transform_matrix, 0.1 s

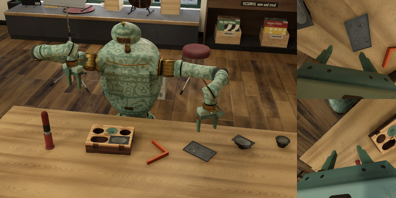R 399 -248 242, 0 0 -100, 42 91 0, 63. L 496 486 113, -1 0 -100, 46 -89 0, 83. Base. Camera 1924 413 1089, -85 -14 -50, -17 99 1
right matrix: -0.908 0.418 0.000 0.399 0.418 0.908 0.005 -0.248 0.002 0.004 -1.000 0.242; gripper: 0.063
left matrix: 0.886 0.463 -0.006 0.496 0.463 -0.886 -0.003 0.486 -0.007 0.000 -1.000 0.113; gripper: 0.083
base: 0.000 0.000 0.000

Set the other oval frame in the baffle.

right matrix: -0.908 0.418 0.000 0.399 0.418 0.908 0.004 -0.249 0.002 0.004 -1.000 0.242
left matrix: 0.821 0.571 -0.004 0.493 0.572 -0.821 0.005 0.540 -0.001 -0.006 -1.000 0.111
